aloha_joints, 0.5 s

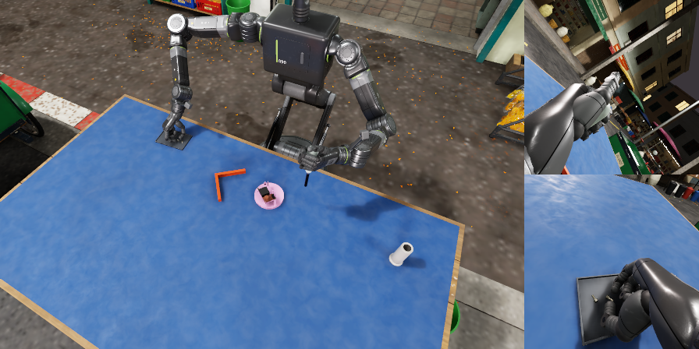R joints 84 75 -112 105 31 -34 103, 490 -385 2, 16 30 -94, 88 -47 0, 5, tips 17 32 106, 18 62 108, 6 43 74, -10 40 66, -22 39 60. L joints 33 43 -12 94 132 -38 22, 552 219 338, 2 -98 21, -99 -4 -11, 0, tips 65 -95 79, 22 -48 87, 5 -41 80, -11 -37 76, -29 -47 75. Torso joints 249. Base. Camera 1176 413 1065, -52 -27 -81, -45 89 -1
[0.583, 0.758, -0.201, 1.632, 2.298, -0.668, 0.381, 0.00, 0.065, -0.095, 0.079, 0.022, -0.048, 0.087, 0.005, -0.041, 0.080, -0.011, -0.037, 0.076, -0.029, -0.047, 0.075, 1.459, 1.308, -1.956, 1.827, 0.535, -0.585, 1.794, 0.05, 0.017, 0.032, 0.106, 0.018, 0.062, 0.108, 0.006, 0.043, 0.074, -0.010, 0.040, 0.066, -0.022, 0.039, 0.060, 0.249, 0.000, 0.000, 0.000]

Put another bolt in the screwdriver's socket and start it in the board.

[0.586, 0.761, -0.204, 1.633, 2.296, -0.668, 0.383, 0.00, 0.064, -0.096, 0.080, 0.022, -0.048, 0.082, 0.005, -0.041, 0.075, -0.011, -0.038, 0.072, -0.029, -0.047, 0.074, 1.442, 1.302, -1.954, 1.818, 0.517, -0.580, 1.811, 0.05, 0.017, 0.032, 0.106, 0.018, 0.062, 0.108, 0.006, 0.043, 0.075, -0.010, 0.040, 0.066, -0.021, 0.039, 0.060, 0.249, 0.000, 0.000, 0.000]
